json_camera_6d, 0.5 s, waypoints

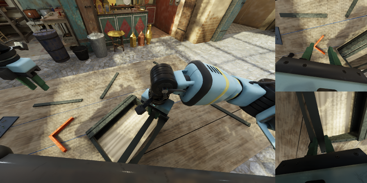R 72 103 419, 0 66 75, -81 -44 39, 23. L -415 -19 384, 0 65 76, 100 5 -5, 46. Base. Head 4 49. Camera 534, 0 -66 -75
{"right": {"position": [0.072, 0.103, 0.419], "rotation": [-0.591, 0.607, -0.531, -0.807, -0.441, 0.393], "gripper": 0.023}, "left": {"position": [-0.415, -0.019, 0.384], "rotation": [0.073, -0.754, 0.652, 0.997, 0.055, -0.048], "gripper": 0.046}, "base": [0.000, 0.000, 0.000], "head": [0.071, 0.852]}

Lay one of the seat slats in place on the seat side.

{"right": {"position": [0.064, 0.119, 0.424], "rotation": [-0.659, 0.564, -0.497, -0.752, -0.490, 0.441], "gripper": 0.000}, "left": {"position": [-0.414, -0.019, 0.384], "rotation": [0.070, -0.754, 0.654, 0.998, 0.052, -0.047], "gripper": 0.046}, "base": [0.000, 0.000, 0.000], "head": [0.071, 0.852]}
